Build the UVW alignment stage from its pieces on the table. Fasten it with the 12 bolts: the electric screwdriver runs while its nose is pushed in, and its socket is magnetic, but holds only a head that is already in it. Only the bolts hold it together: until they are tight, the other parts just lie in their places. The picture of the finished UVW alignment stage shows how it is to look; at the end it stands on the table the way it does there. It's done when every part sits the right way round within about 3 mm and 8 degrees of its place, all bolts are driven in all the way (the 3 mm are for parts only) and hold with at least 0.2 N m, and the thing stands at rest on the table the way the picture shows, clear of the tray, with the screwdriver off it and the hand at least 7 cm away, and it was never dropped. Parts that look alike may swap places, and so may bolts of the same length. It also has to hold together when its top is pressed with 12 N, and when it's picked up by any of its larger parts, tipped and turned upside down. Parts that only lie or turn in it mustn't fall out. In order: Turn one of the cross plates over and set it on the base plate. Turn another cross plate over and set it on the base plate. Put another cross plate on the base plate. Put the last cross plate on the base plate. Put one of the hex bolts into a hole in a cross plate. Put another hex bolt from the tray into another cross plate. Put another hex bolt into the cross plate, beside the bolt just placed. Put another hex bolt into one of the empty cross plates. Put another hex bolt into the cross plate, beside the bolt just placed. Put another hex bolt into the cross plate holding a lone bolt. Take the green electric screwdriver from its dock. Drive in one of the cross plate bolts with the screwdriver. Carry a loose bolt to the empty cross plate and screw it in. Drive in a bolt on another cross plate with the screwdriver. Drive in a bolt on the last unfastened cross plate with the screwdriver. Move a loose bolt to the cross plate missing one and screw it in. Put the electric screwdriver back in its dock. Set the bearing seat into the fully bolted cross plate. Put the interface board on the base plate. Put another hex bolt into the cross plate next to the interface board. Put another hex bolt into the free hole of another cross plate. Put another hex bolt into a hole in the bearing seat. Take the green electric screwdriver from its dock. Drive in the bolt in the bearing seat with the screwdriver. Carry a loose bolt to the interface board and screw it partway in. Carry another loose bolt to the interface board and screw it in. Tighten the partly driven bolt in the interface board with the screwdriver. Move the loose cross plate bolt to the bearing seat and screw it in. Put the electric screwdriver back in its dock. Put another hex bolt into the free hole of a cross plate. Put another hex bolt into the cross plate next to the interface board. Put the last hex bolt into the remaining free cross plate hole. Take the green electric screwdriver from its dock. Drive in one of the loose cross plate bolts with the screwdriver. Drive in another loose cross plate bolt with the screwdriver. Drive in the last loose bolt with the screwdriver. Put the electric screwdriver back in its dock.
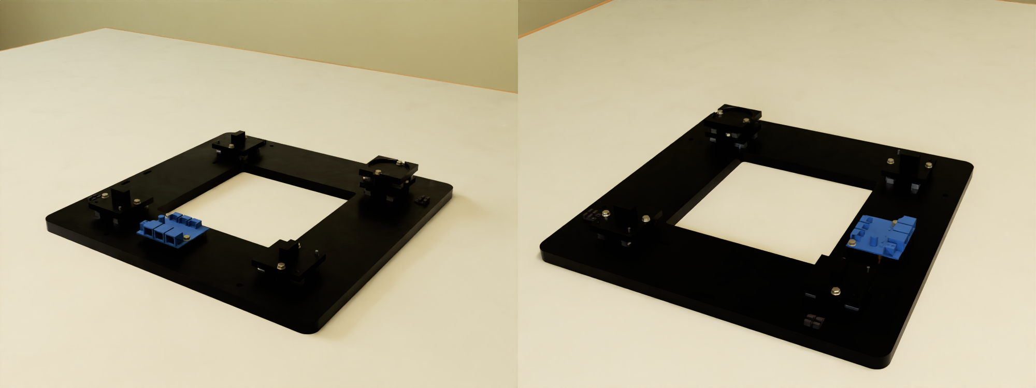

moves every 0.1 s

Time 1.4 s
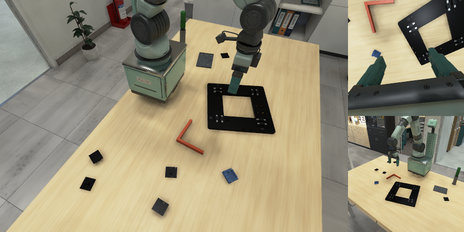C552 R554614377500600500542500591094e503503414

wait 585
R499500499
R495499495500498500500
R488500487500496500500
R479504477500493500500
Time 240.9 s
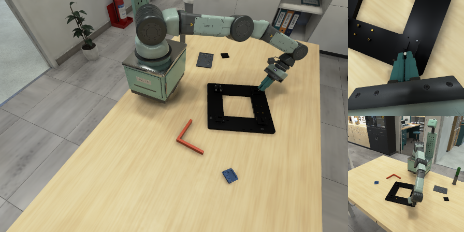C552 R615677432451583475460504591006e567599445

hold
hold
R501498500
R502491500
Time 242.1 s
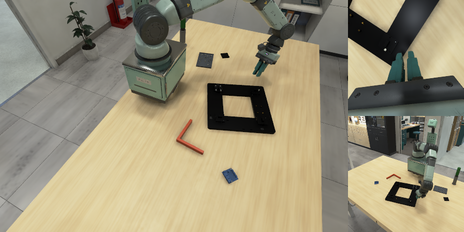C552 R608664450472593474437503578012e558562466

R473493541511480490500
R471494542512479490500
R470496541513479490500
R468497539514479492500
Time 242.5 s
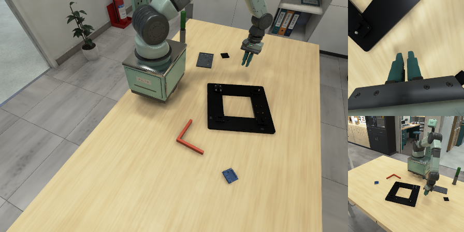C552 R596662467493599486417502556012e547542470

R467498538515479493500
R465499537516479494500
R464500534516479495500
R463502531516479497500
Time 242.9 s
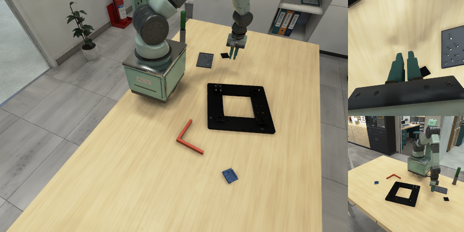C552 R581662484504600508404502527012e543532463

R462504528517479499500
R461504527518478500500
R460504525518478501500
R459506523517479502500
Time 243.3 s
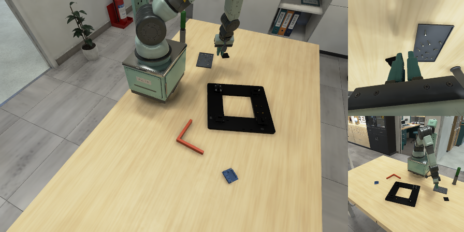C552 R565663495499595533400501496012e549534445

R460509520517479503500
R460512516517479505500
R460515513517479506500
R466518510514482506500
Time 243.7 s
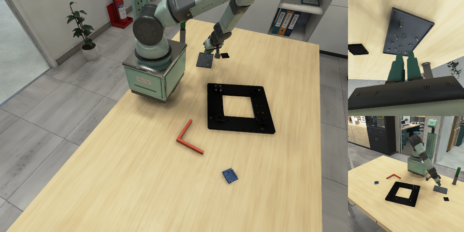C552 R548668503482584551406501466012e560551428

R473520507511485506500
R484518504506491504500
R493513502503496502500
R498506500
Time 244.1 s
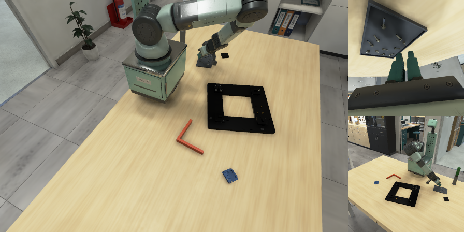C552 R540675506469577556412500452012e565566421

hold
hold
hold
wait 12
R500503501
